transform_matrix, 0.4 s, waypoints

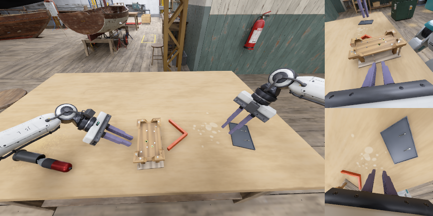R 464 -313 847, -6 37 -93, -79 -59 -18, 26. L 441 141 805, -7 -76 -64, -100 9 0, 20. Base. Camera 152 -3 1275, 73 -2 -68, -3 -100 0
right matrix: 0.612 -0.789 -0.062 0.464 -0.720 -0.588 0.369 -0.313 -0.328 -0.181 -0.927 0.847; gripper: 0.026
left matrix: -0.057 -0.996 -0.066 0.441 -0.642 0.087 -0.761 0.141 0.764 -0.001 -0.645 0.805; gripper: 0.020
base: 0.000 0.000 0.000

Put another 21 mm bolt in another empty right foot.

right matrix: 0.249 -0.968 -0.031 0.481 -0.945 -0.250 0.212 -0.374 -0.213 -0.024 -0.977 0.828
left matrix: -0.056 -0.996 -0.067 0.441 -0.643 0.088 -0.761 0.140 0.764 0.000 -0.645 0.804
